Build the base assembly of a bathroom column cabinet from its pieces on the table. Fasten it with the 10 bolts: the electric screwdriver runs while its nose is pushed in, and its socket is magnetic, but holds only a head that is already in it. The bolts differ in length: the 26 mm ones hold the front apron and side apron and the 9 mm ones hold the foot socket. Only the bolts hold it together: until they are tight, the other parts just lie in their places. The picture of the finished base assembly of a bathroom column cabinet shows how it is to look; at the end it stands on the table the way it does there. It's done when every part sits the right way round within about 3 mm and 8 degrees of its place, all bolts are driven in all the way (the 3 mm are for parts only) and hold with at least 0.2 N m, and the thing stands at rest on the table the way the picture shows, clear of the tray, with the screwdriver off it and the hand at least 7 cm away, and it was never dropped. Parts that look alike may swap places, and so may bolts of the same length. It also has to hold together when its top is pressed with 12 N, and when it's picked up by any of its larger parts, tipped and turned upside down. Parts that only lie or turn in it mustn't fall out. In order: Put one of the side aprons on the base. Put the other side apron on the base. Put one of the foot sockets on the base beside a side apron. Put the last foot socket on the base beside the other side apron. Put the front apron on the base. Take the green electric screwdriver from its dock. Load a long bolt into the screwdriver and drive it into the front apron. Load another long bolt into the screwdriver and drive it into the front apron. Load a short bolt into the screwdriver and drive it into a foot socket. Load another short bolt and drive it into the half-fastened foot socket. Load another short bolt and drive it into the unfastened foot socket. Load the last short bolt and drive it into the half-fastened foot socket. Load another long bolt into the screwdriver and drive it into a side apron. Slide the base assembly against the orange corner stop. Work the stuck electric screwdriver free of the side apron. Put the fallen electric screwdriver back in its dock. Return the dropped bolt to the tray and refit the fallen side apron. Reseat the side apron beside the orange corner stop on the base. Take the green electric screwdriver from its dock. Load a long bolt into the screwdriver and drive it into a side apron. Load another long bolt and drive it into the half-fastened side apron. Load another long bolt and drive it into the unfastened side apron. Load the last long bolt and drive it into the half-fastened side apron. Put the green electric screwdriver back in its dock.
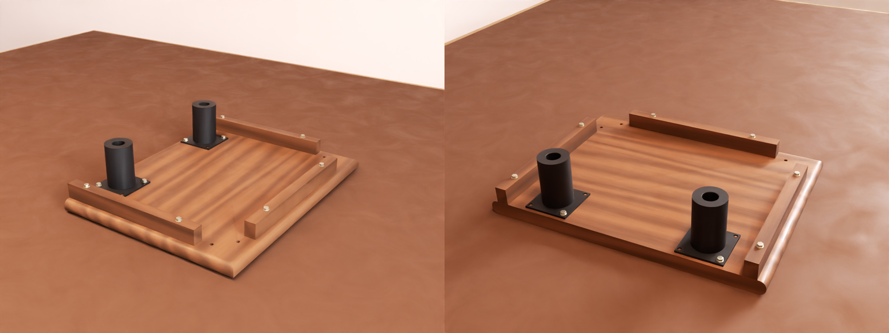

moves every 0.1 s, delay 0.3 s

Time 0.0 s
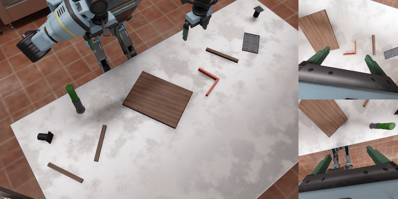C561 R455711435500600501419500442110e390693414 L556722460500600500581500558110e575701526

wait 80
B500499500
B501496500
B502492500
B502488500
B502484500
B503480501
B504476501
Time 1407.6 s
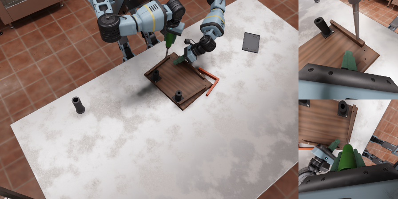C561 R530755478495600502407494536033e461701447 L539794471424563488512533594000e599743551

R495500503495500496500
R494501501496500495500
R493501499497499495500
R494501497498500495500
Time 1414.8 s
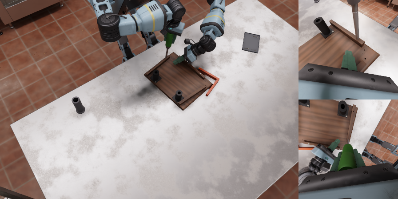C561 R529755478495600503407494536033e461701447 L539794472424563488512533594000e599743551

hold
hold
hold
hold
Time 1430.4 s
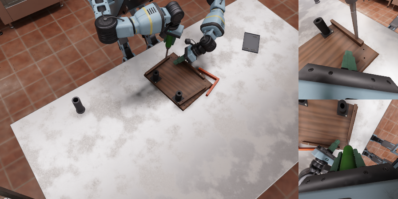C561 R529756476496600508407494536033e458703446 L539794471423562487512534593000e599743551

R498503497
R498502497
hold
hold
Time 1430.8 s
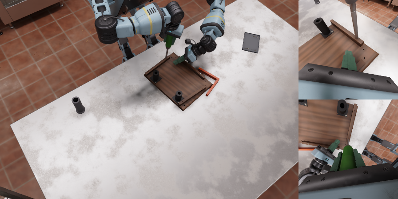C561 R529756476497600508407494536033e458703446 L539794471423562487512534593000e599743551

hold
hold
hold
R498502497
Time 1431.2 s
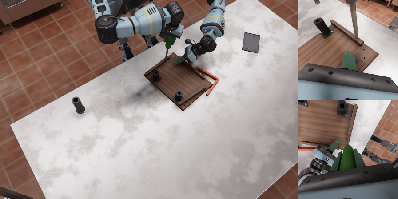C561 R529756476497600507407494536032e458703446 L539794471423562488512534593000e599743551

hold
hold
hold
hold
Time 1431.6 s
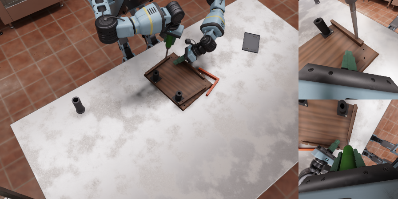C561 R529756476496600508407494536033e458703446 L539794471423562488512534593000e599743551

hold
hold
L499522501
hold
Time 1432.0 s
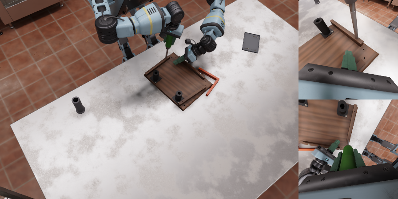C561 R529756476496600507407494536033e458703446 L539794471423562487512534593000e599743551

L499523501
hold
hold
R498503497
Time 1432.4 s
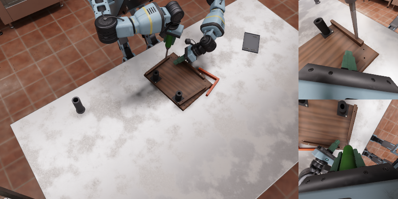C561 R529756476496600507407494536033e458703446 L539794471423562487512534593000e599743551

hold
hold
hold
hold
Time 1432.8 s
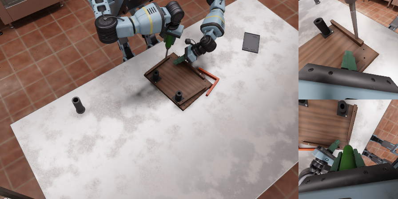C561 R529756476496600507407494536033e458703446 L539794471423562487512534593000e599743551

R499502497
R499503497
hold
hold
